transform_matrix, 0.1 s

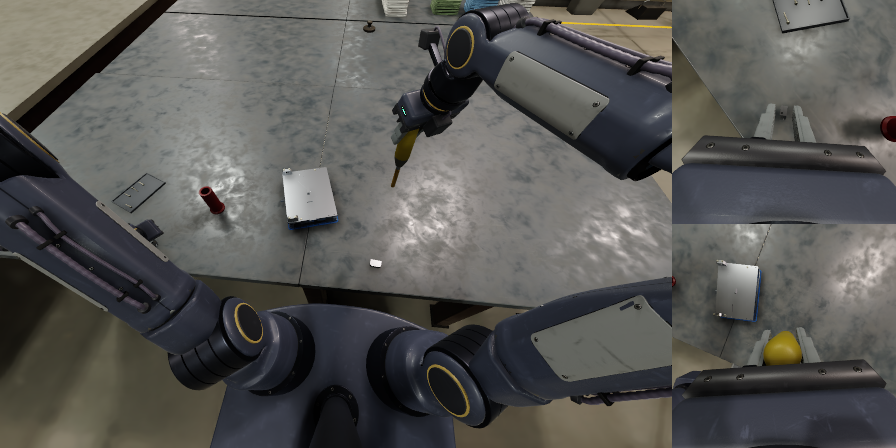R 478 -92 340, 35 20 -92, 48 -88 0, 34. L 311 592 53, 40 47 -79, 76 -65 0, 24. Base. Camera 39 8 691, 51 5 -86, 11 -99 0
right matrix: 0.804 0.478 0.353 0.478 0.436 -0.878 0.196 -0.092 0.403 -0.004 -0.915 0.340; gripper: 0.034
left matrix: 0.515 0.756 0.403 0.311 0.596 -0.654 0.465 0.592 0.615 0.001 -0.788 0.053; gripper: 0.024
base: 0.000 0.000 0.000

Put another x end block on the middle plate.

right matrix: 0.804 0.478 0.353 0.478 0.436 -0.878 0.196 -0.092 0.404 -0.004 -0.915 0.342; gripper: 0.000
left matrix: 0.518 0.753 0.405 0.311 0.594 -0.658 0.463 0.592 0.615 0.001 -0.789 0.052
